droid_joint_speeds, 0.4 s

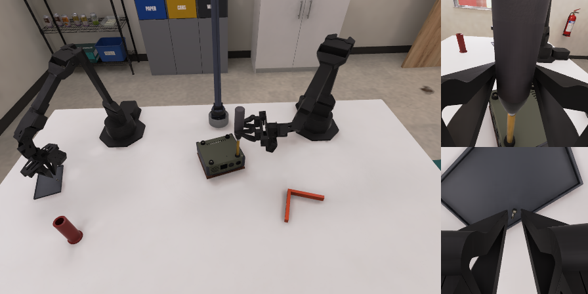R joints -35 8 118 1 54 -113, 344 -670 38, 1 0 -100, -97 22 -1, 14. L joints 37 6 122 107 62 50, 305 70 217, -9 -99 -9, -100 9 2, 35. Camera 974 6 810, -70 0 -71, 2 100 -2

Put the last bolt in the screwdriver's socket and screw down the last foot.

[0.00, 0.05, 0.01, 0.00, -0.04, -0.11, 0.79, 0.00, -0.01, 0.00, 0.01, 0.00, 0.01, 0.63]
